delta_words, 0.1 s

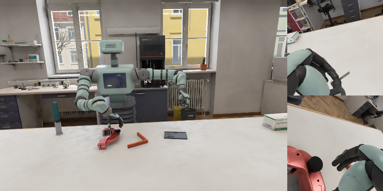R -196 432 1015, 0 100 -1, 84 0 55, 56, tips 13 5 104, 18 73 105, 3 74 105. L 230 314 1019, -33 91 -25, -60 0 80, 0, tips 15 -34 90, 16 -45 91, 6 -37 57. Base. Camera 515, -1 22 98, 100 3 0

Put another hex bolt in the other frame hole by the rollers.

R right 0 close 1t500501500i500500500 L right 1 up 30 tipaway 0t500498500i500501499m500500500
